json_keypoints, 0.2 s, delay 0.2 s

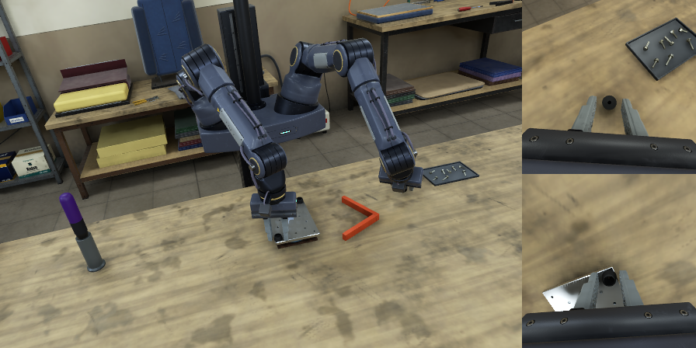R 619 -96 41, 0 1 -100, -34 -94 -1, 30. L 516 322 25, -50 42 -75, 64 77 0, 36. Base. Camera 1398 -246 688, -85 14 -50, 23 97 -12
{"right": {"points": [619.0, -97.3, 161.0, 627.4, -72.9, 41.1, 610.6, -120.0, 40.8]}, "left": {"points": [576.3, 271.6, 115.1, 534.0, 343.9, 24.7, 497.7, 300.7, 24.7]}, "base": [0.0, 0.0, 0.000]}

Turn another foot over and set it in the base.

{"right": {"points": [619.0, -97.4, 161.0, 627.3, -73.0, 41.2, 610.5, -120.1, 40.9]}, "left": {"points": [572.3, 274.6, 109.1, 530.1, 347.1, 18.8, 493.8, 303.9, 18.7]}, "base": [0.1, 0.0, 0.000]}
